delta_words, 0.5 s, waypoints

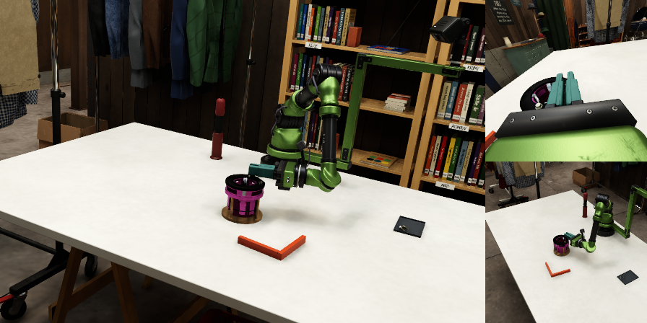R 79 503 1419, -98 2 19, 19 0 98, 8. Camera 633, 3 32 95, 100 -9 0

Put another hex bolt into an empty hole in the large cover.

R down 4 close 8
